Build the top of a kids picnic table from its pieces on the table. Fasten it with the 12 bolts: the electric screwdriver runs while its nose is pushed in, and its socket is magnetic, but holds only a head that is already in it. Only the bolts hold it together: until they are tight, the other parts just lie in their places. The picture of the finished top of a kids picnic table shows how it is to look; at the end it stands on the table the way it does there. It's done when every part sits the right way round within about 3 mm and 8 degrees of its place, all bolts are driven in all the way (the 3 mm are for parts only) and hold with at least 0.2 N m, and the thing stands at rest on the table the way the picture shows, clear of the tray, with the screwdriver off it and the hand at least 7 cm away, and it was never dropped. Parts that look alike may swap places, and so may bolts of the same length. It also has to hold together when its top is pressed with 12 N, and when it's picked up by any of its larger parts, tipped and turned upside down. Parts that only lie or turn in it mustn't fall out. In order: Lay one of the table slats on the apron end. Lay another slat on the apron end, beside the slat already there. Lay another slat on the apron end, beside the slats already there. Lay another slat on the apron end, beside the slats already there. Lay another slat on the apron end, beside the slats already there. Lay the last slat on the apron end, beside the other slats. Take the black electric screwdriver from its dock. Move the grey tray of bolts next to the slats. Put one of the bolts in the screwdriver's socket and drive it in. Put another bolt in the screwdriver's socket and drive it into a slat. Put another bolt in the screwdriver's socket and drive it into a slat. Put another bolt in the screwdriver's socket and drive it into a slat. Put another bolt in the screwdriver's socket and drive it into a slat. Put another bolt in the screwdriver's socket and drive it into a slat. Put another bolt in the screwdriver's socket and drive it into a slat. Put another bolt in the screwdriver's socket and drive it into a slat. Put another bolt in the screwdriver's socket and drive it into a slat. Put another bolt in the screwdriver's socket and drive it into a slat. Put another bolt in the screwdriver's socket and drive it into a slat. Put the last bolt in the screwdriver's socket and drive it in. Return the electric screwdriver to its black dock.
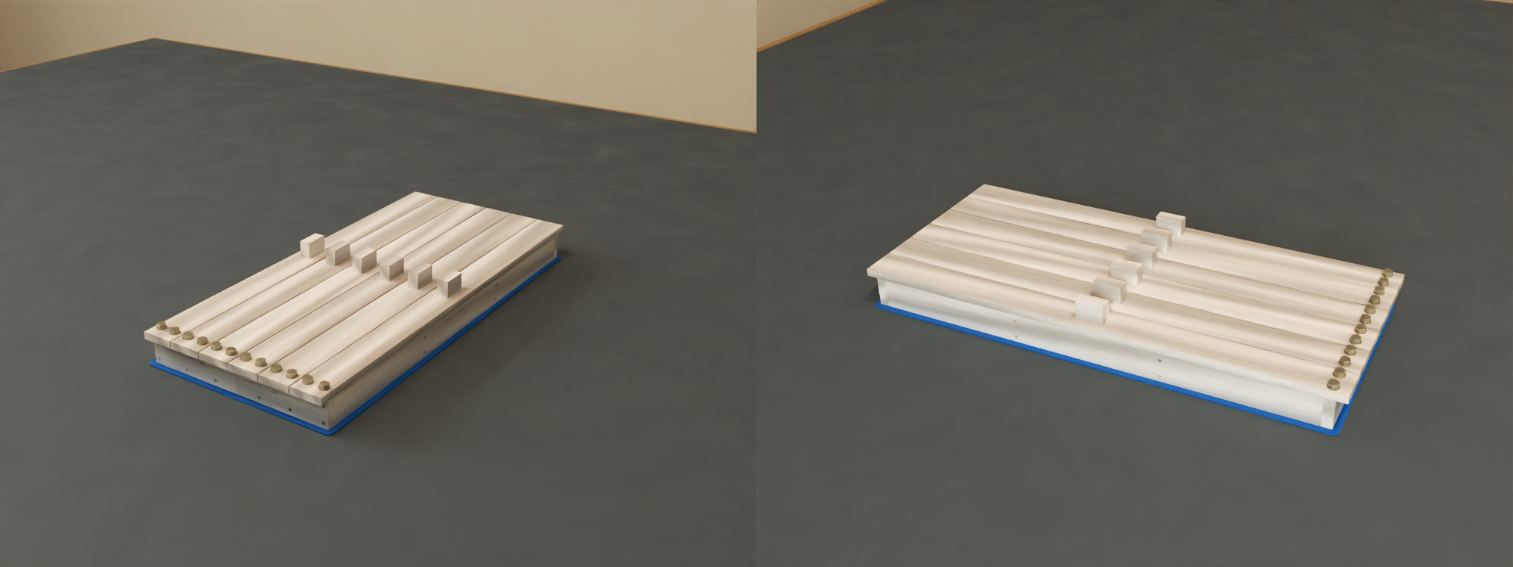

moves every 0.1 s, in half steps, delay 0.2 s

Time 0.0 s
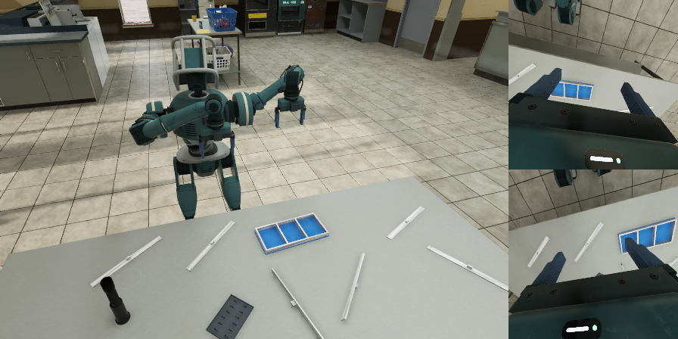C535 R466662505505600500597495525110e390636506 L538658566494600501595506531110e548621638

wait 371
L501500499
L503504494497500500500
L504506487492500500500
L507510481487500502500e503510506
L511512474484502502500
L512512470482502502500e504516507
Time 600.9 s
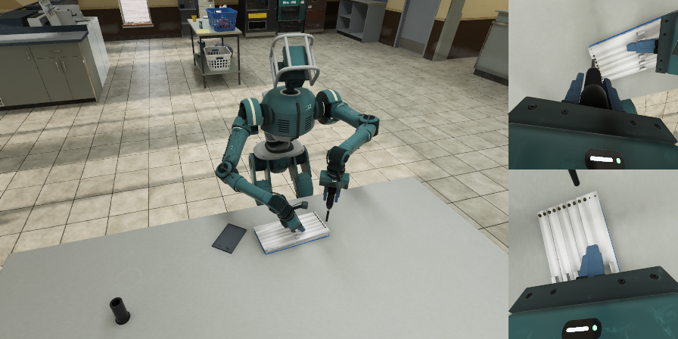C535 R547741473556582511521498402000e466695524 L576704488506600496402506520035e623649548

R408504487532562527500 L508442532
R395508486533570532500 L506456525
R392508486531574532500 L506470517
R391508485528578529500 L503484511
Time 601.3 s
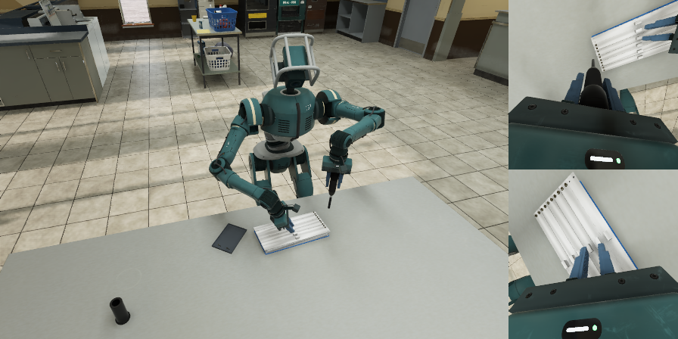C535 R530739473546588508487516402019e458691525 L578692495505600495402506520035e628641552

R391510485525580529500
R391510485523580528500
R391508485521582528500
R391508485518582528500
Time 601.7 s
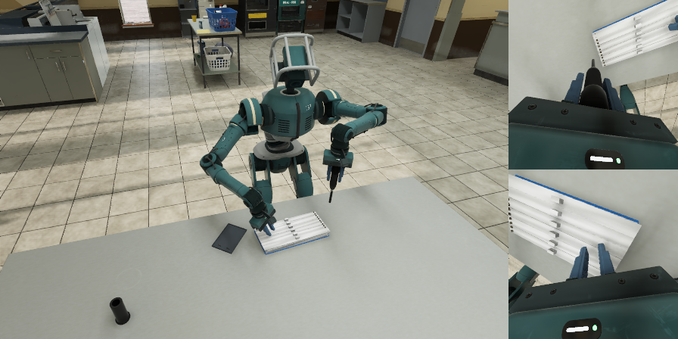C535 R505740473530595505433525430019e448687529 L578688498505600496402506520035e630639553

R392508483513582527500 L500498500
R393508484509584525500
R392508486506584525500
R396508487503580523500
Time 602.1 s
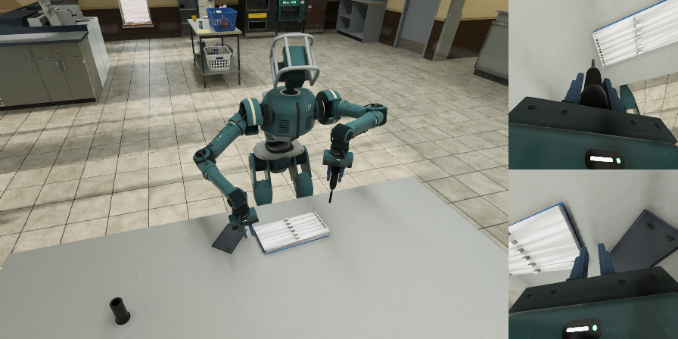C535 R483741474514599505402515484019e440683532 L578688498505600496402506520035e630639553

R406506488501572520500
R426504491499558516500
R452502493499538510500
R473500496500520506500
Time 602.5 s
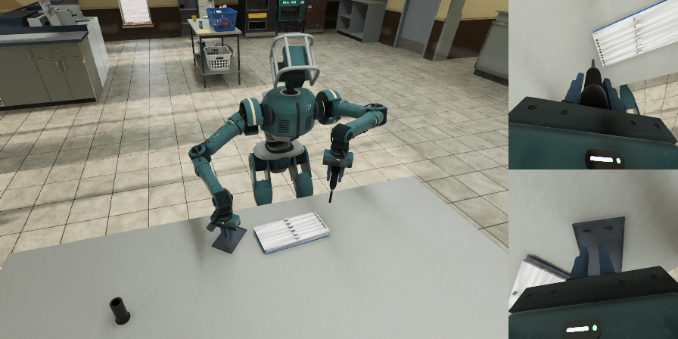C535 R464741474500600503409499541019e435681536 L578688498505600496402506520035e630639553

R490500499500508503500
hold
hold
hold
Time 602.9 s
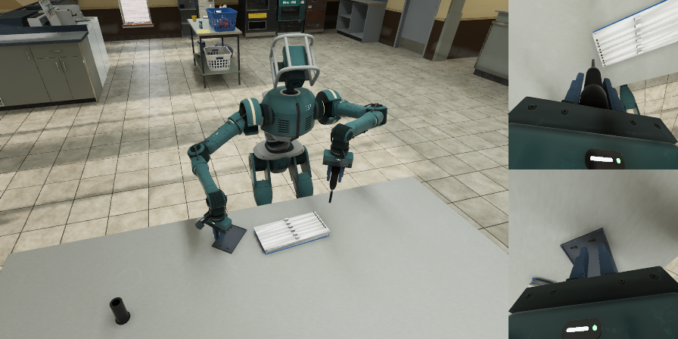C535 R458741474496600503419494558019e434680537 L578688498505600496402506520035e630639553

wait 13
R500496500
R500492500
R500482500
R500474500
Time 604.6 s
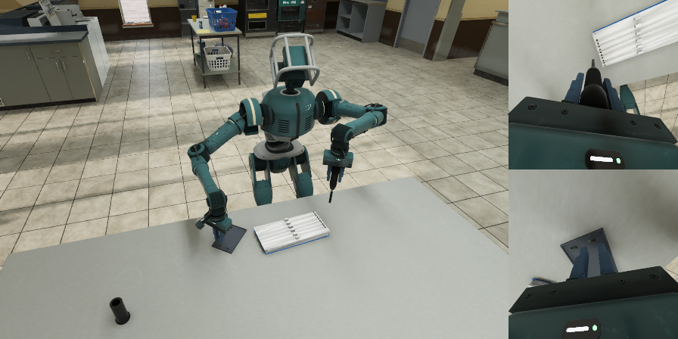C535 R458741474496600503419494558019e434680537 L578688498505600496402506520035e630639553

R501472499500506500500
R503472497500516500490
R508482494500536500500
R517496491500558500500
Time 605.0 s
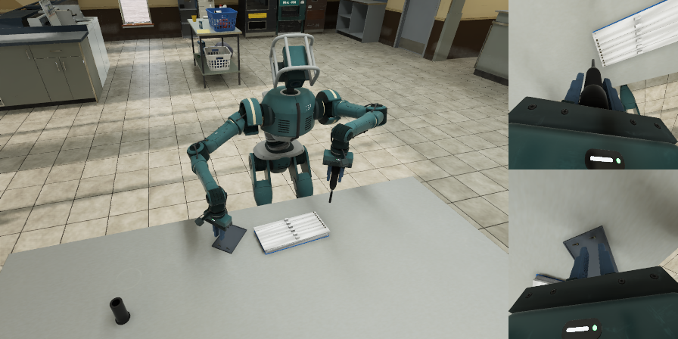C535 R459736474496600503420494559019e434678537 L578688498505600496402506520035e630639553

R522508488500576500500
R527516487500586500500
R527520487500592500500
R527520487500596500500
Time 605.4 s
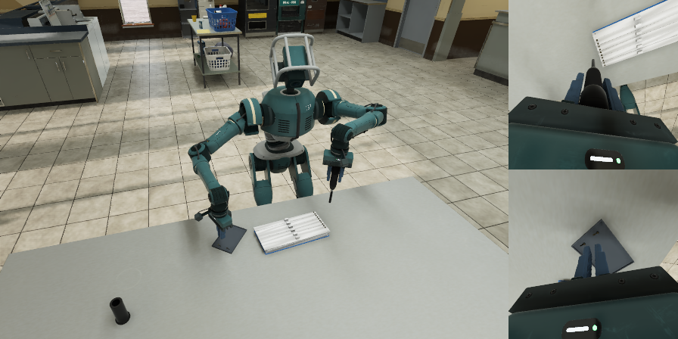C535 R464735472497600505448495585008e436679535 L578688498505600496402506520035e630639553

R524518487500590500500
R521516487500578500500
R515512490500558500500
R511508494500540500500
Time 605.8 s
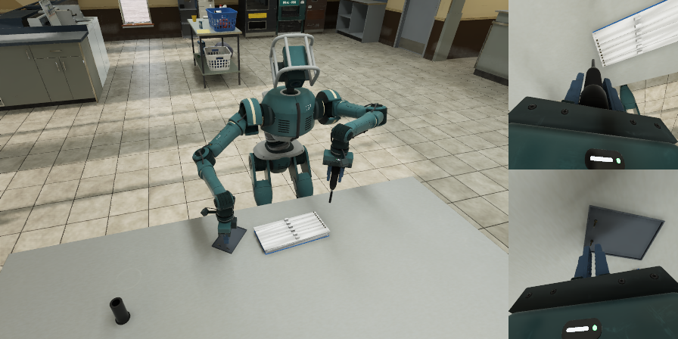C535 R474739467501600505512495599008e441683532 L578688498505600496402506520035e630639553

R507504498500520500500
R503502500
hold
hold
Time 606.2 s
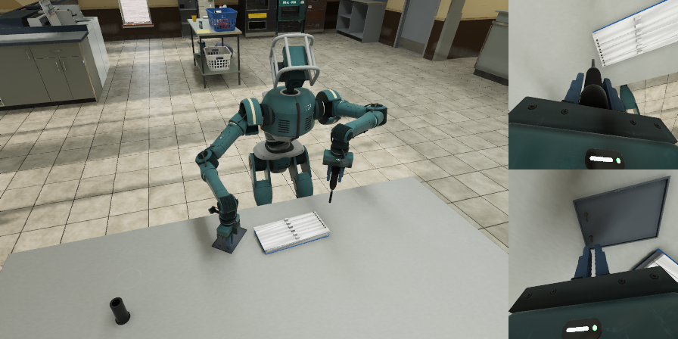C535 R478741463502600505542495590008e444684530 L578688498505600496402506520035e630639553

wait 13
R500502500500502500500
R500508500500504500500
R499516501500504500500
R499524501500506500500
